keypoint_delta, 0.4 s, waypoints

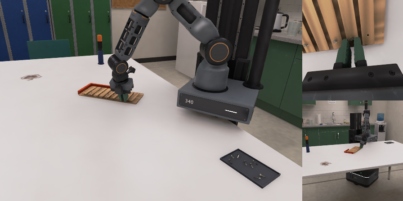R -116 439 1008, 9 94 32, 96 0 -27, 10. Base. Camera 469, 1 41 91, 100 -3 0

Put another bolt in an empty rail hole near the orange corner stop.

R501478500499500499500500499 B500500500
